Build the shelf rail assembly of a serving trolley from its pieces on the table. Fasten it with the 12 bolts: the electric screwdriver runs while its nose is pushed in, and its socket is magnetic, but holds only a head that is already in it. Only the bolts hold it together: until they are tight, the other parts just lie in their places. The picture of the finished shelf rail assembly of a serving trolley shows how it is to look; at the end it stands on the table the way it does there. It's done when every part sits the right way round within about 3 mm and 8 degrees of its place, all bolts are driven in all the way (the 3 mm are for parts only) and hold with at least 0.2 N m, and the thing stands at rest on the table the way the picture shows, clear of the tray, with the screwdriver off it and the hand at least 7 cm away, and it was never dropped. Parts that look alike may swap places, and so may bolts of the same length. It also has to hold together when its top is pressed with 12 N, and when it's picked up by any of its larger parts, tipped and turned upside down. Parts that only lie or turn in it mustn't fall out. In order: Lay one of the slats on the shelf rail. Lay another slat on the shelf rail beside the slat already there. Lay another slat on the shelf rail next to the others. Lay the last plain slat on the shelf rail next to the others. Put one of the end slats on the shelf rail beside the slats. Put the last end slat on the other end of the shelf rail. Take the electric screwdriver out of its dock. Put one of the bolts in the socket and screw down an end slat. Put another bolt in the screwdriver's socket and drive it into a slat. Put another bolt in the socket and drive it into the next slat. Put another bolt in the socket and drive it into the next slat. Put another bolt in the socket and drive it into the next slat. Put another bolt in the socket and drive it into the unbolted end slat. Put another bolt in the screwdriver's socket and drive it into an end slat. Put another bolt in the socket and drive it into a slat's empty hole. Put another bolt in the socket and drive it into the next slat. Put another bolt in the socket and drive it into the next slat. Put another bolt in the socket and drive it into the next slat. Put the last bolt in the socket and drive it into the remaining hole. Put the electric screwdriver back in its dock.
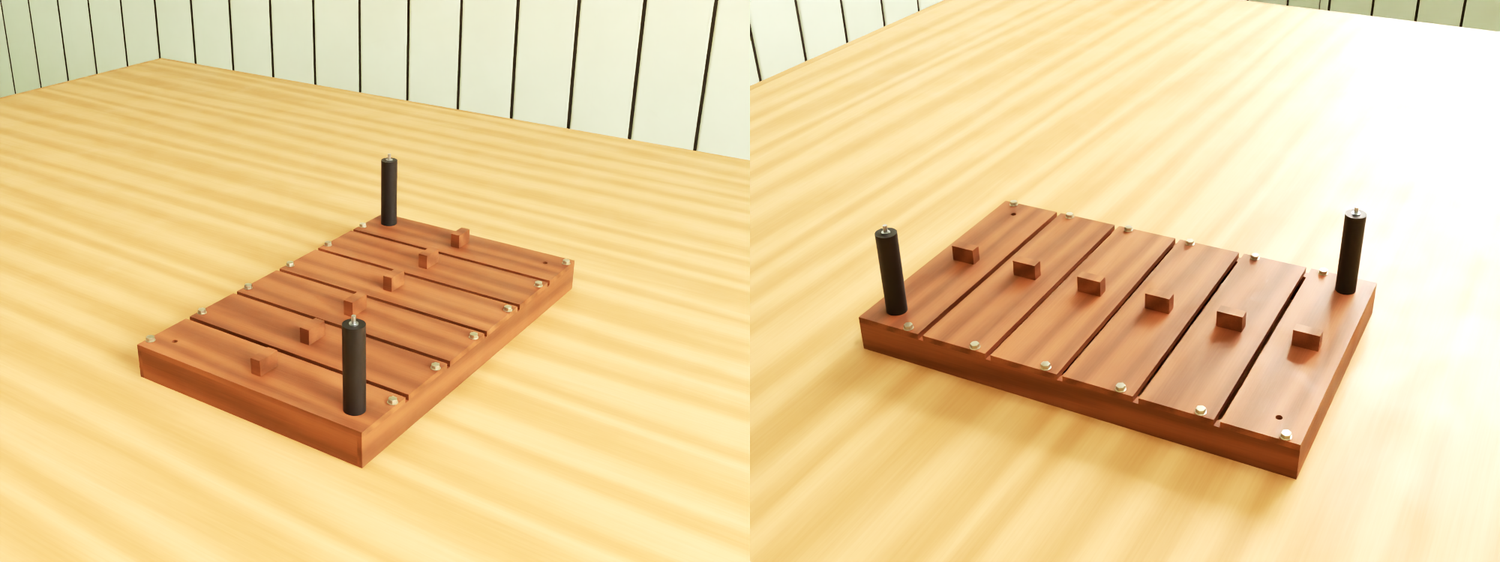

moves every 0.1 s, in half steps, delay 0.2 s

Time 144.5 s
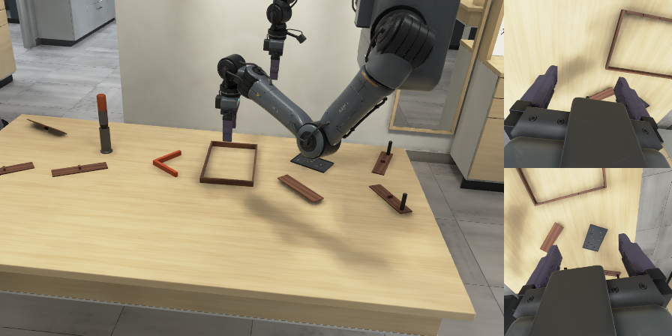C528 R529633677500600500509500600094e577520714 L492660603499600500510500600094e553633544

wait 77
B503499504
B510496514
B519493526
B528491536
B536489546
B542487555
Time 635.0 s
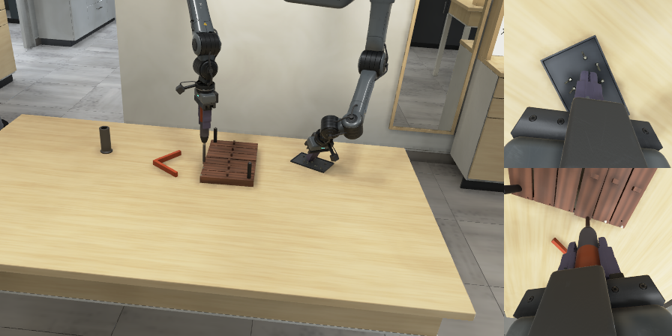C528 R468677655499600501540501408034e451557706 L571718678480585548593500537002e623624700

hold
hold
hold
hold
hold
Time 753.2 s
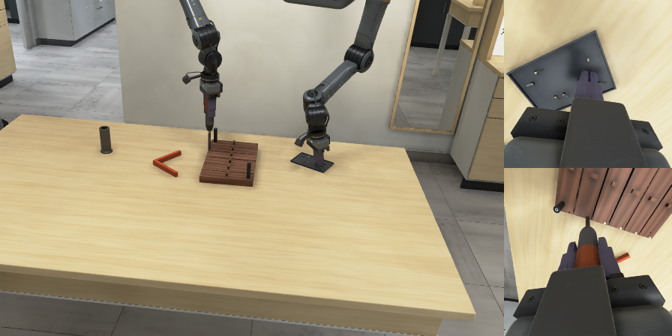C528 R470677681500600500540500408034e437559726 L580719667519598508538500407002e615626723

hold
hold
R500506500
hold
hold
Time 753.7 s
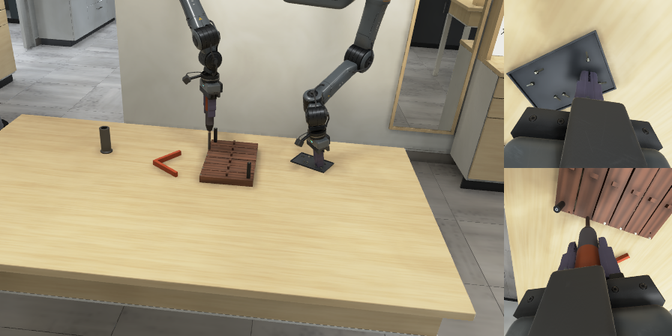C528 R471677681500600500540500409034e437559726 L580719667519598508538500407002e615626723

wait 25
L500498500
R500504502 L500492500
R500502504498500500500 L501480492500506502500e521498491
R499500508496500498500 L504466479502514504500
R498500516490500497500 L507456459507524507500
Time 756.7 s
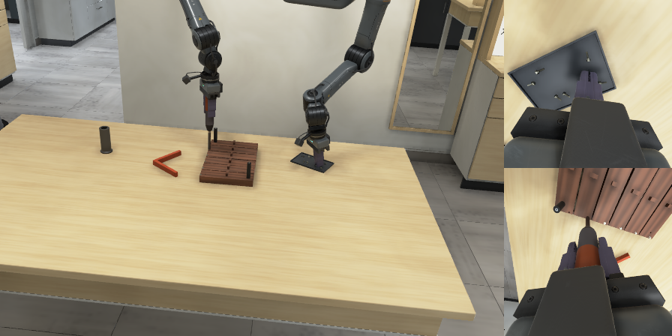C528 R470677681500600500540500408034e437559726 L580718667519598508538500408002e616626723

R495500523485500496500 L503450441509536511500
R491502529481500492500 L502452427510546515500
R490506533479500492500 L504462415510552517500
R492506535479500492500 L504470411510556517500
R492508533479500490500 L504472411506558517500
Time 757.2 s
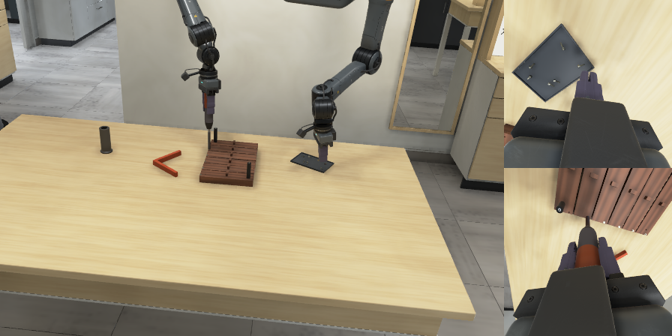C528 R469676686504599487540487409034e432558739 L581706654514599509510508401002e622626717

R492508531481500492500e491508580 L505474409504558520500
R493508527483500494500 L505478409504556520500
R494504521487500495500 L505480407504556520500
R493498513494500497500 L503482407502556520500
R498488504498500496500 L502484415500552520500
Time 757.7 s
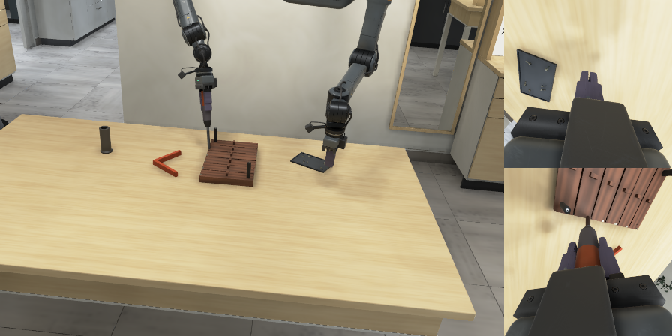C528 R466678695511593465538463415034e428559762 L582699629502599512455511412002e614624704

R505474495498500498500 L504484427500546516500
R520464486496498496500 L504488447499536512500
R539460473493496493500 L504492463497522508500
R558462463493496489500 L504496481499512506500
R573468451492496485500 L501498494
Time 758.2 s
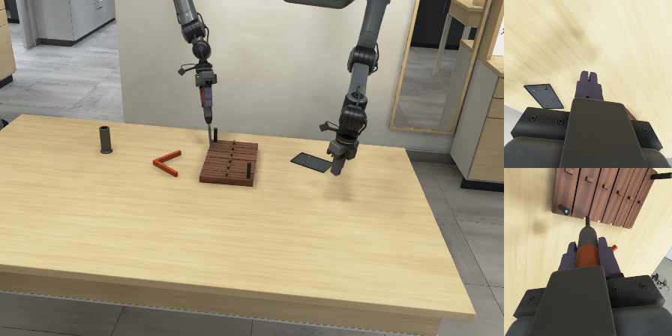C528 R468674695514591461538459417034e427557767 L583694608492598515419502442002e609618685

R582476442490494483500e504514451
R586484442488494481500
R586488444488494481500
R582492444488494483500
R581492438488494483500e519530439
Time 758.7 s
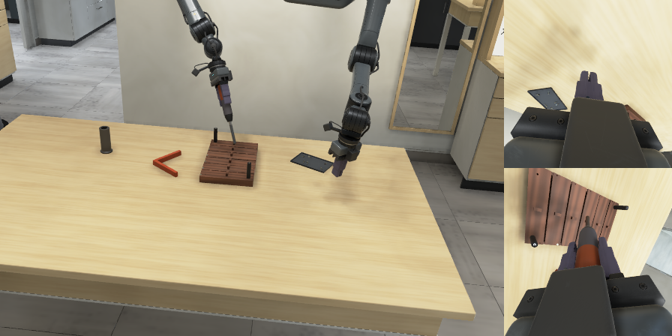C528 R488666681529584454535446423034e428560757 L583694606490598515416499447002e609616682

R581496438488494483500 L500500498
R583498438488494483500
R588500439490494483500e535538440
R589500437488494481500
R589502437488494481500
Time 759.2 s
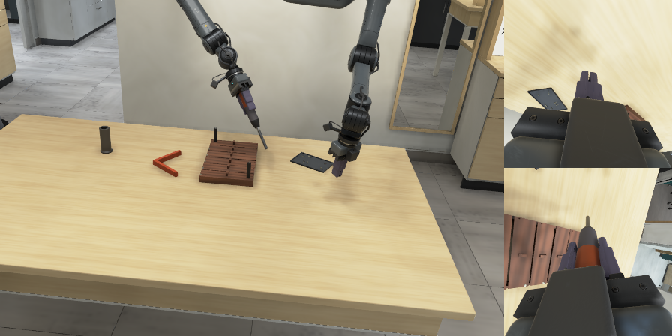C528 R512665665544573448529433431034e434570741 L583694606490598515416499446002e609617682

R590506441488494483500e550546444
R590506439488494483500
R584506442490494483500
R574506447490496485500
R556506459493498489500
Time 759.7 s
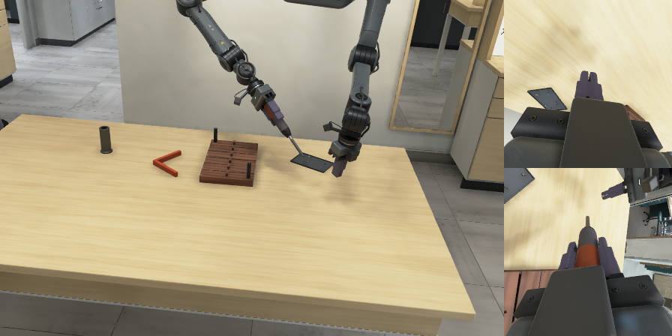C528 R537667648559559444521422441034e448582725 L583694606490598515416499446002e609616682

R535502474495498493500
R518498486
hold
R500500500498500500500
hold
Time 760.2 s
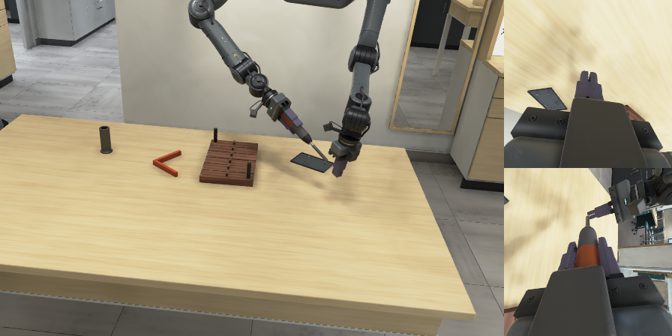C528 R552668638566550443515418446034e459590718 L583694606490598515416499446002e609616682

L500500500
hold
hold
R500498500500500498500
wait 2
R498498498
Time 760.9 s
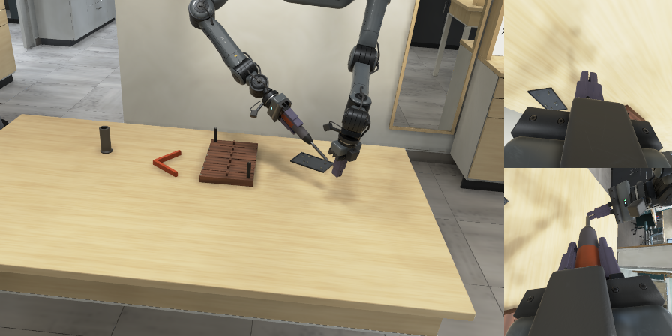C528 R552668638566549443515417446034e459590718 L583694606490598515416499446002e609616682

hold
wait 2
R502500498
R504502496
R507504491
R512508482e520502484
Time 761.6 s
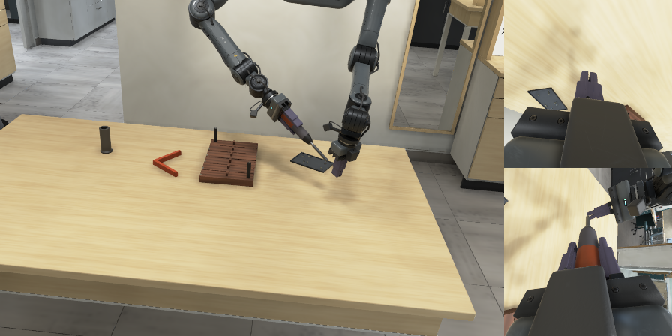C528 R552668638566549443515417446034e460590718 L583694606490598515416499446002e609616682

R516512478
R513514476
R510514483
R509508487
R505506491 L500498500
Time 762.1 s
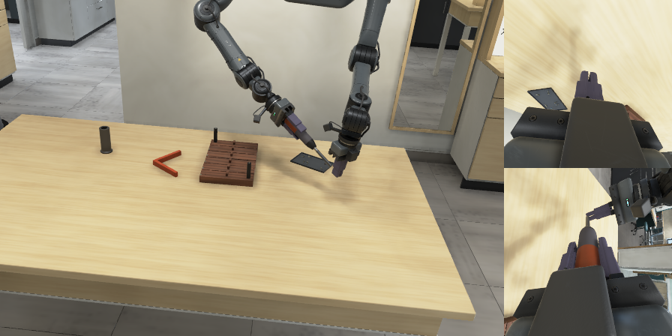C528 R555672633566549443515417446034e465592714 L584694606490598515416499446002e609616682

R502502496
hold
R502500500
hold
R504500500
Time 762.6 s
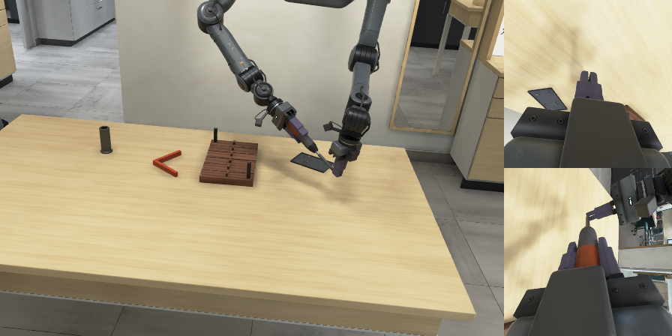C528 R556673631566549443515417446034e468593713 L584694606490598515416499446002e609616682

R506498503498502502500
R513498511496510504500
R520498516502520500500
R524500519518538482500
R524500519528550466500
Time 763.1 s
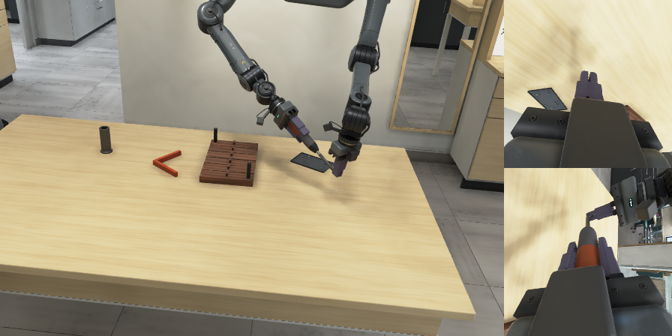C528 R558673632562550440515417447034e468594714 L584694606490598515416500446002e609616682

R524500517531554458500e523546538
R517500510533550454500
R508498503534542450500
R502498498534538446500 L498498498
R500500500534536446500
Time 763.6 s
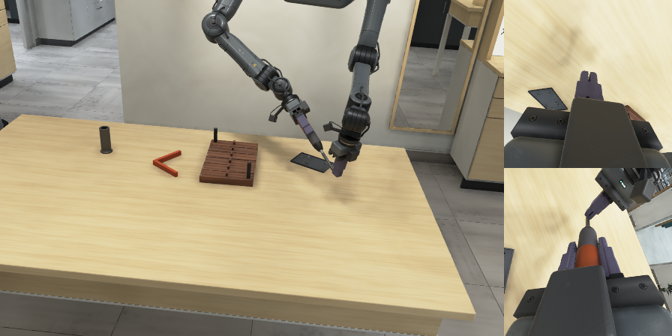C528 R564673637547551428464436432034e473605724 L584694606490598515416500446002e609616682

R502500500534536446500
R504500500534538446500
R504498500527532455500
R502498500513516476500
hold
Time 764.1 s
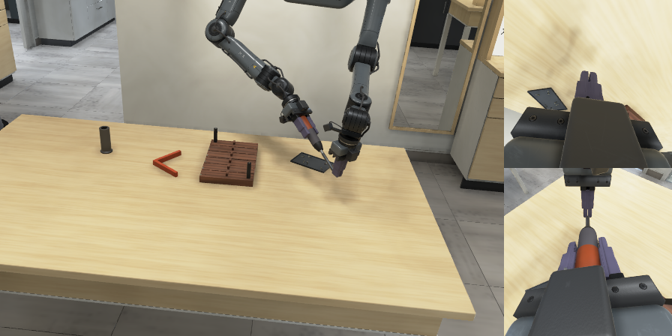C528 R564673637547551428420490441034e477612734 L584694606490598515416499446002e609616682

hold
L500502500
hold
hold
L500502500500500500514
